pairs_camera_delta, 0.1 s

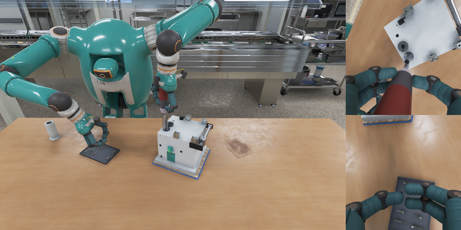R -284 109 810, 48 67 57, -19 71 -68, 0, tips 0 -8 125, 12 10 127, -12 9 127. L -31 -28 696, -8 76 65, 54 58 -61, 21, tips 0 19 129, 12 -17 130, -12 -21 130. Base. Camera 607, 0 -84 -54

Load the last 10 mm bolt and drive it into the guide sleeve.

R: position x=-39 y=-5 z=+21 rotation rx=-7.3 ry=-14.6 rz=+10.8 grip=+11 thumb thumb_x=+0 thumb_y=-7 thumb_z=+4 index index_x=+0 index_y=+4 index_z=+3 middle middle_x=+0 middle_y=+5 middle_z=+4 | L: position x=-1 y=-7 z=-6 rotation rx=-0.9 ry=+0.0 rz=+0.3 grip=-15 thumb thumb_x=+0 thumb_y=-12 thumb_z=-7 index index_x=+0 index_y=+12 index_z=-6 middle middle_x=+0 middle_y=+10 middle_z=-4 | base forward=+0 left=+0 turn_left=+0.0
